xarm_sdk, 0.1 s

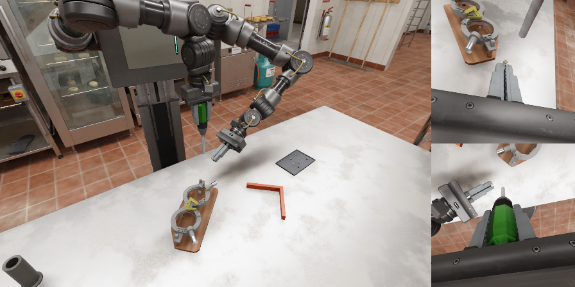R 393 79 264, 0 0 -100, 18 -98 0, 33. L 393 122 82, 30 -84 -45, -94 -34 1, 2. Base. Camera 1018 -119 642, -75 29 -59, 38 93 -2
right.set_servo_cartesian([393.3, 78.6, 264.2, 179.8, 0.0, 10.3])
right.set_gripper_position(253)
left.set_servo_cartesian([393.1, 122.2, 82.1, 178.9, -63.0, -69.1])
left.set_gripper_position(14)
base.move(0.0, 0.0, 0.0)

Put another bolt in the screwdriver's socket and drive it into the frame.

right.set_servo_cartesian([393.5, 78.3, 264.9, 179.8, 0.0, 10.3])
right.set_gripper_position(9)
left.set_servo_cartesian([394.6, 98.5, 85.4, 179.8, -66.0, -69.9])
left.set_gripper_position(1)
base.move(-0.1, 0.0, 0.0)
